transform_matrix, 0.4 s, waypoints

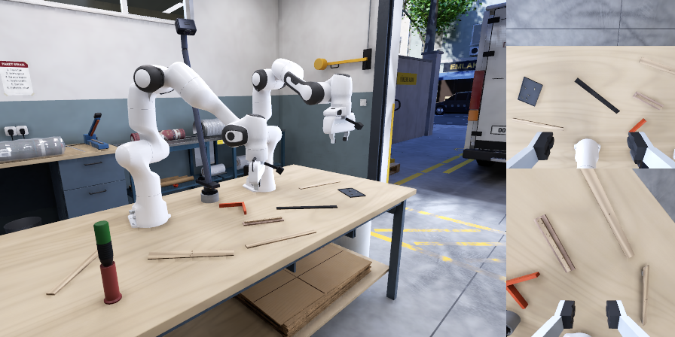R 491 -69 968, 0 -1 -100, 64 -76 1, 34. L 600 337 1122, 0 0 -100, 0 -100 0, 80. Camera 1359 -818 1316, -74 63 -23, 65 76 -3
right matrix: 0.765 0.644 0.001 0.491 0.644 -0.765 -0.007 -0.069 -0.004 0.006 -1.000 0.968; gripper: 0.034
left matrix: 1.000 0.000 -0.002 0.600 0.000 -1.000 0.000 0.337 -0.002 0.000 -1.000 1.122; gripper: 0.080

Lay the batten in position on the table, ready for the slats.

right matrix: 0.454 0.891 -0.001 0.431 0.891 -0.454 0.000 0.019 0.000 -0.001 -1.000 0.842
